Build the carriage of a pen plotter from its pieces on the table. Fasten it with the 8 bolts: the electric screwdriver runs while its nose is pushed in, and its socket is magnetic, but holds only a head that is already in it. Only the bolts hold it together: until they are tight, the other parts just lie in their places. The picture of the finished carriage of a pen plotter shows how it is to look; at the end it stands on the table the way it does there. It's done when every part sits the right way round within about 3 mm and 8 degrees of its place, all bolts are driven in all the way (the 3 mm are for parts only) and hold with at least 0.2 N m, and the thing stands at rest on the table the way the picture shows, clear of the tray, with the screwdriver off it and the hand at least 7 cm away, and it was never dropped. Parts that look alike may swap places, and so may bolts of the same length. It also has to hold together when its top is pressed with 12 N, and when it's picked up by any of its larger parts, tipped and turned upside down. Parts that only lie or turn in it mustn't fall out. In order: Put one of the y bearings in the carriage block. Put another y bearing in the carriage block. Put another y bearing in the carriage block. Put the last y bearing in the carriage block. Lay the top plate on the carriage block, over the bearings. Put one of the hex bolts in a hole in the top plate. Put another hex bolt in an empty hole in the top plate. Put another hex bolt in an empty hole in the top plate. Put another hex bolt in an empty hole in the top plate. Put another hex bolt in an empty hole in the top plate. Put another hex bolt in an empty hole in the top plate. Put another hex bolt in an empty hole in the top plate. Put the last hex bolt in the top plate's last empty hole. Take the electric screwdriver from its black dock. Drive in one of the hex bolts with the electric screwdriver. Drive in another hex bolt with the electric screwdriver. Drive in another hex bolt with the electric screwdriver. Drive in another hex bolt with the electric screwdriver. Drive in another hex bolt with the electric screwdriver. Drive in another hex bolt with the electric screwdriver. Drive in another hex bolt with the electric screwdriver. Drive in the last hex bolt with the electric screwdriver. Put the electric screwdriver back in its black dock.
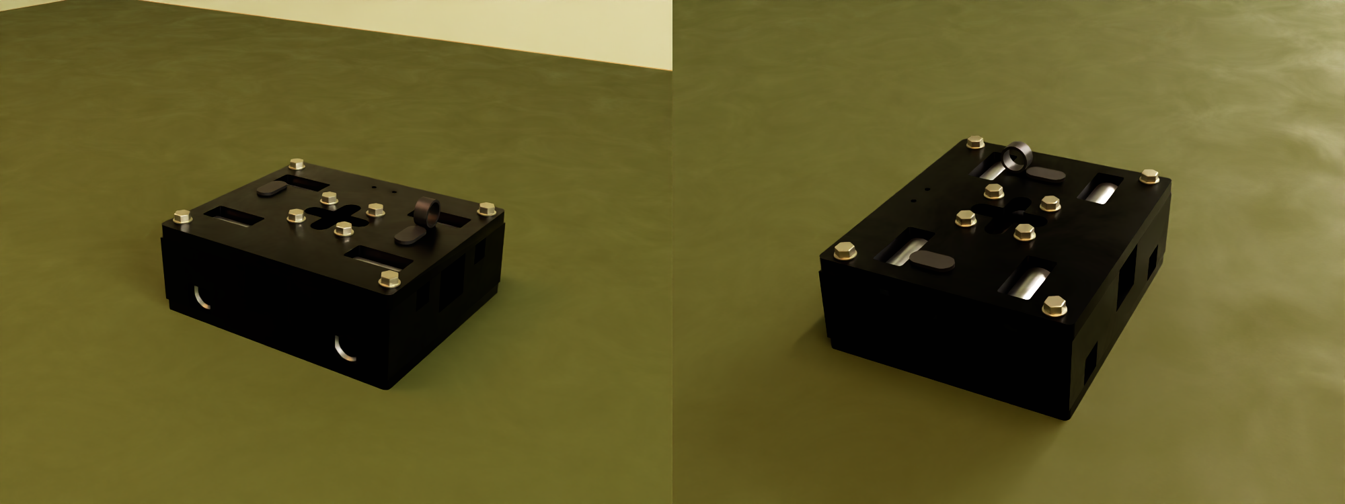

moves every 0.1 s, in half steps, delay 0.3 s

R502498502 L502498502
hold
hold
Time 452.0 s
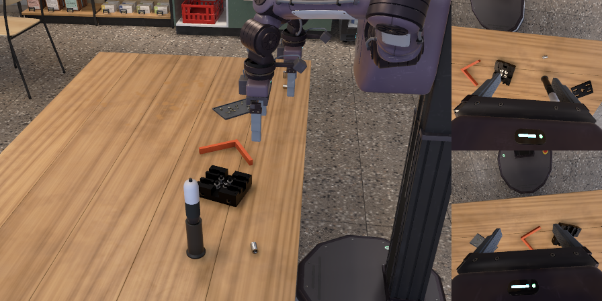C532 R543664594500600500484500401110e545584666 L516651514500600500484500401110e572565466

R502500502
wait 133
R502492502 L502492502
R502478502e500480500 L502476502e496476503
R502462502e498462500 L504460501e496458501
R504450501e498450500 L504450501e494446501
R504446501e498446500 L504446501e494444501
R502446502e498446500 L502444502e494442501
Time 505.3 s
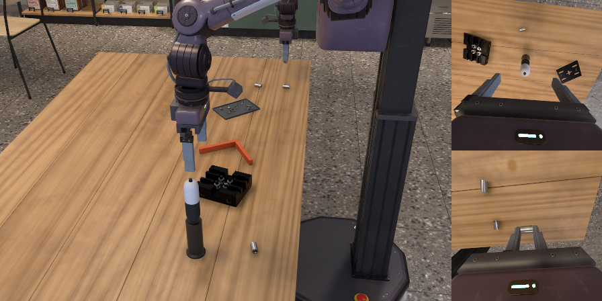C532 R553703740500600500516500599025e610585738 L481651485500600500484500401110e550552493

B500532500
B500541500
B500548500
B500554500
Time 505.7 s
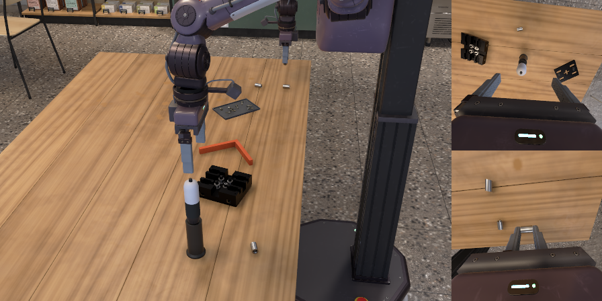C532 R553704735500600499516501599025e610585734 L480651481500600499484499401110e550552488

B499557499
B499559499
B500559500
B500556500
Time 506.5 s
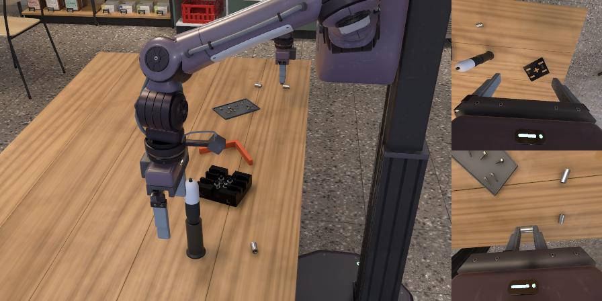C532 R546703687500600500516500599025e603585688 L472652432500600500484500401110e543552442

B500517500
B500507500
hold
hold
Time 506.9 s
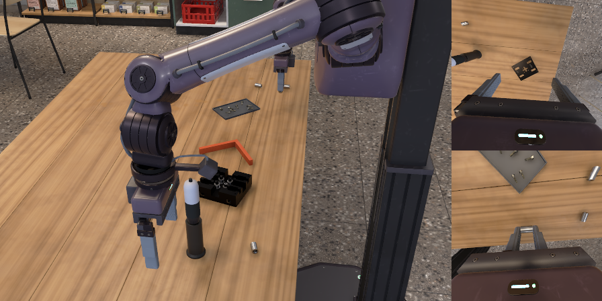C532 R543703672500600500516500599025e600585671 L470652417500600500484500401110e540552426

hold
L503502495
hold
hold
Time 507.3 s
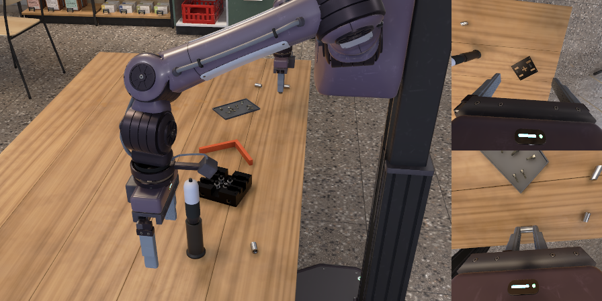C532 R543703672500600500516500599025e600585669 L470651417500600500484500401110e540552424

hold
hold
hold
hold
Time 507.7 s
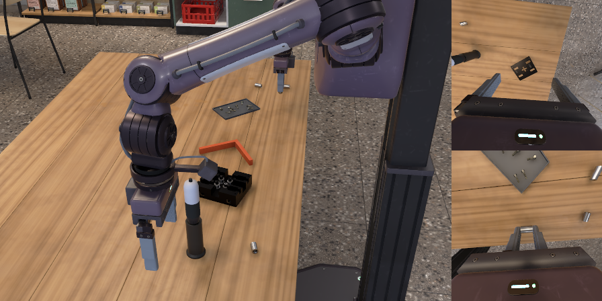C532 R543703671500600500516500599025e600585669 L470652416500600500484500401110e540552424

hold
hold
hold
hold
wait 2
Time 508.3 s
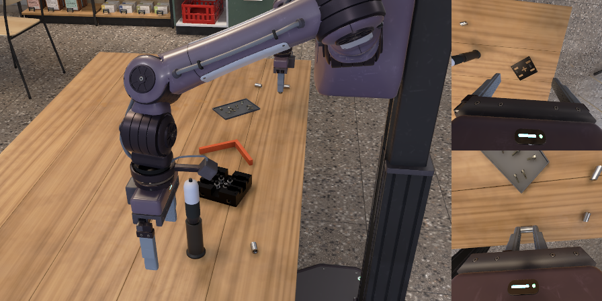C532 R543703671500600500516500599025e600585669 L470651417500600500484500401110e540552424

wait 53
R502498500
R499492496
R496482491498498500500
R491472475496492499500
R482464459493486497500
R473464440491480496500
R466470425489476496500
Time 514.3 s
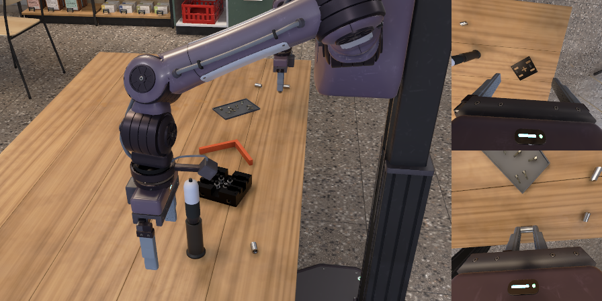C532 R543702671500600500516500599025e600585669 L470651417500600500484500401110e540552424

R462480417487476496500
R460486416487474498500
R460488416489474498500
R462490414489476498500
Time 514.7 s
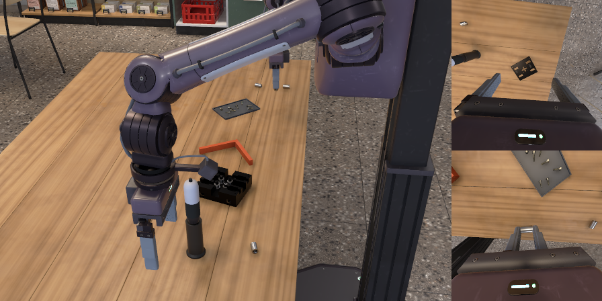C532 R537694658503600493501507600025e597586670 L470651417500600500484500401110e540552424

R462492414490476500500
R462496414490474502500
R460500414492474501500
R460502414494476501500e411522492
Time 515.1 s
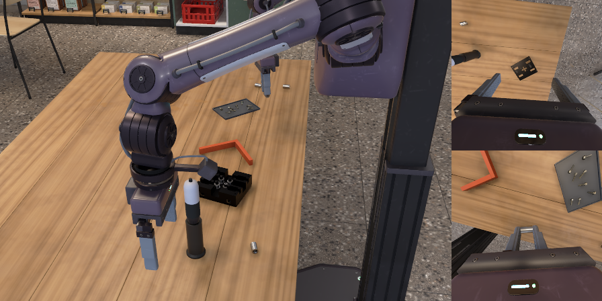C532 R527692639507599486482515597025e585591672 L470651417500600500484500401110e540552424

R458504414494476503500
R458504414494476503500
R460504414496476503500
R460502416498474502500e404520463
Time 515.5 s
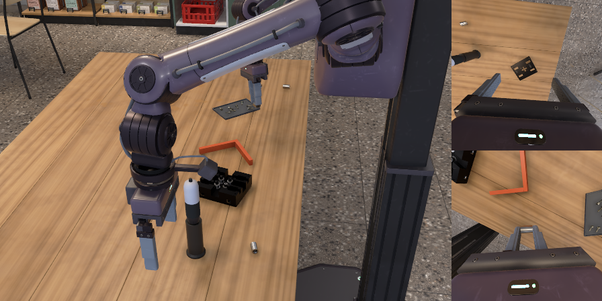C532 R518691620510598481464521591025e567596672 L470651417500600500484500401110e540552424

R460506418500474502500
R461512420501476504500
R463516419501476504500
R465518421501474504500
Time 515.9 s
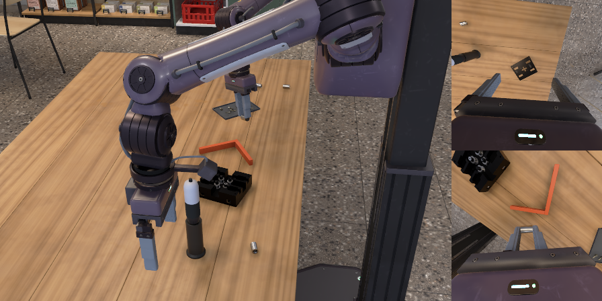C532 R509693600512597481446523581025e547601666 L470652417500600500484500401110e540552424

R463518421503472504500
R459518422502472502500
R460522426502472502500
R466528435503472504500
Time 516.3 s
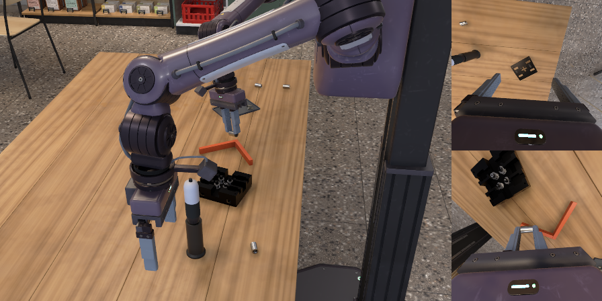C532 R500696582514598484431521570025e528606652 L470652416500600500484500401110e540552424

R474532448503474504500
R483532462500478502500
R490524479498484500500
R497516494498490500500
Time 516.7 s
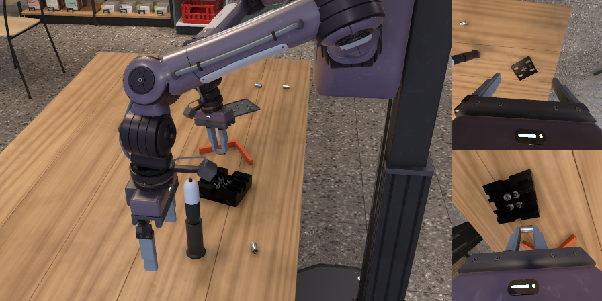C532 R491702566515598490417518553025e514610634 L470652416500600500484500401110e540552424

R500508500
hold
hold
hold
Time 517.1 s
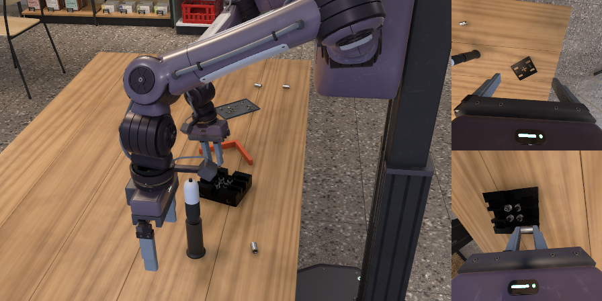C532 R488707560516598492411518542025e510612625 L470652416500600500484500401110e540552424

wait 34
R502504502
R502508502502500500500
R502510502
R502512502
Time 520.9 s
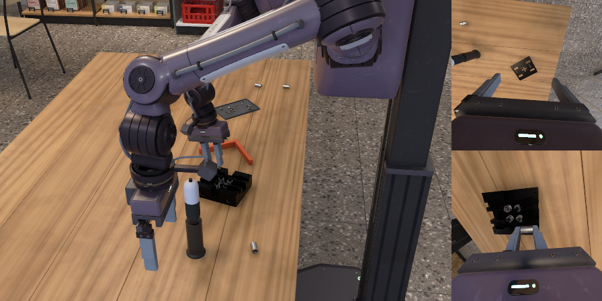C532 R488708560516598492411518542025e510612625 L470652416500600500484500401110e540552424

R502512502
R502508502
R503504504
R499502504
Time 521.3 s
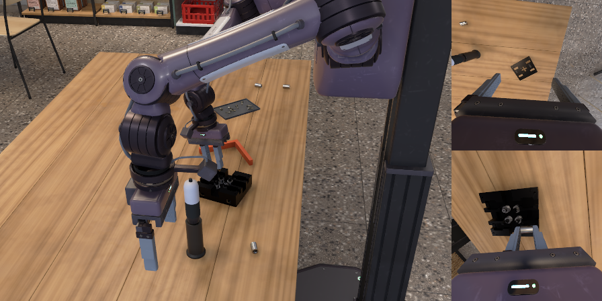C532 R488710560516598493411518542025e510613624 L470652416500600500484500401110e540552424

R497500505
R499500504
R499500504500498502500
R497500505501498506500
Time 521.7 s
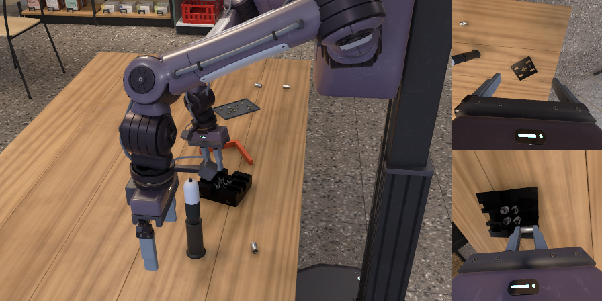C532 R487712560516598493411518542025e510614623 L470652416500600500484500401110e540552424

R498500502504500511500
R498500502507502515500
R498500502507500515500
R498500502507500515500
